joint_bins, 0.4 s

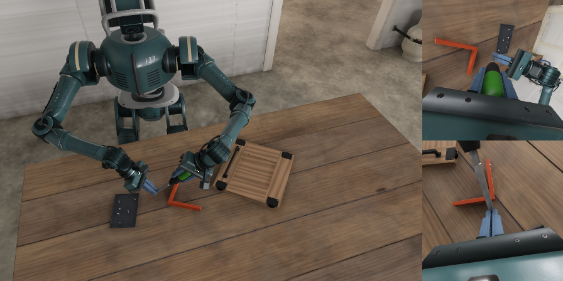R joints 70 22 -82 86 -100 56 -15, 512 43 835, 14 54 -83, 97 -26 0, 2. L joints 78 37 -69 69 -66 88 20, 540 150 950, -16 -62 -77, -13 -76 64, 32. Torso joints 340. Base. Camera 1207 192 1847, -68 7 -73, 10 100 0

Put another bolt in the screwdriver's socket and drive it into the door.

128 128 128 128 128 128 128 27 128 128 128 128 128 128 128 0 128 128 128 128
